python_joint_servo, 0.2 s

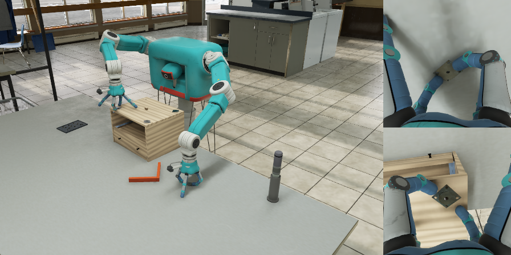R joints 107 21 -97 71 -67 73 28, 493 2 955, 1 0 -100, -80 -60 -1, 40, tips 0 -26 111, 96 0 108, 0 27 111, -97 0 108. L joints 62 61 -85 47 -76 64 -68, 519 544 760, 0 -1 -100, 45 -89 0, 24, tips 0 19 111, 91 0 113, 0 -18 110, -91 0 113. Torso joints 427. Base. Camera 1349 1373 1588, -64 -63 -43, -70 71 0
right.servo_j([1.860, 0.364, -1.693, 1.233, -1.174, 1.283, 0.496])
right.gripper.move(0.040)
right.move_thumb(0.000, -0.026, 0.111)
right.move_index(0.096, 0.000, 0.108)
right.move_middle(0.000, 0.027, 0.111)
right.move_ring(-0.097, 0.000, 0.108)
left.servo_j([1.077, 1.061, -1.489, 0.826, -1.322, 1.108, -1.179])
left.gripper.move(0.024)
left.move_thumb(0.000, 0.019, 0.111)
left.move_index(0.091, 0.000, 0.113)
left.move_middle(0.000, -0.018, 0.110)
left.move_ring(-0.091, 0.000, 0.113)
torso.move(0.427)
base.move(0.000, 0.000, 0.000)

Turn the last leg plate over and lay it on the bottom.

right.servo_j([1.860, 0.362, -1.693, 1.230, -1.173, 1.284, 0.495])
right.gripper.move(0.039)
left.servo_j([1.075, 1.056, -1.489, 0.818, -1.320, 1.108, -1.184])
left.gripper.move(0.009)
left.move_thumb(0.000, 0.018, 0.109)
left.move_index(0.087, 0.000, 0.116)
left.move_middle(0.000, -0.013, 0.109)
left.move_ring(-0.087, 0.000, 0.116)
